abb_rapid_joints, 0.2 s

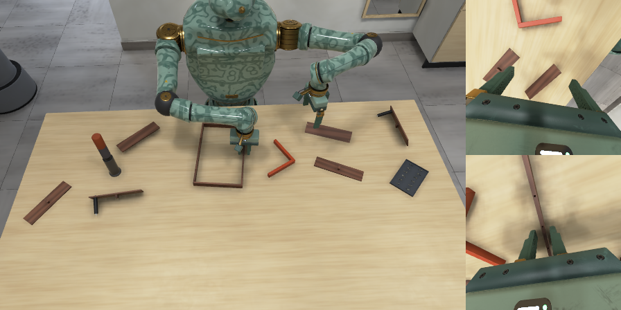R joints 96 5 -92 88 -132 105 55, 489 39 31, 0 0 -100, -10 -99 0, 26. L joints 122 69 -93 125 -118 119 -64, 430 300 182, -1 0 -100, -98 -18 1, 110. Torso joints 195. Base. Camera 1322 -23 1190, -58 1 -82, 4 100 -1
T_ROB_R: MoveAbsJ [96.2,5.4,-92.2,87.6,-132.0,105.0,55.4], vmax, fine, tool0;
T_ROB_R: g_MoveTo 25.9;
T_ROB_L: MoveAbsJ [121.7,68.8,-92.8,124.6,-118.4,119.4,-64.0], vmax, fine, tool0;
T_ROB_L: g_MoveTo 110.0;
Set_torso [194.7];
Set_base [0.0,0.0,0.0];

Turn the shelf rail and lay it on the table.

T_ROB_R: MoveAbsJ [95.2,5.4,-92.7,87.2,-132.6,104.0,55.6], vmax, fine, tool0;
T_ROB_L: MoveAbsJ [121.7,68.8,-92.9,124.7,-118.4,119.5,-64.0], vmax, fine, tool0;
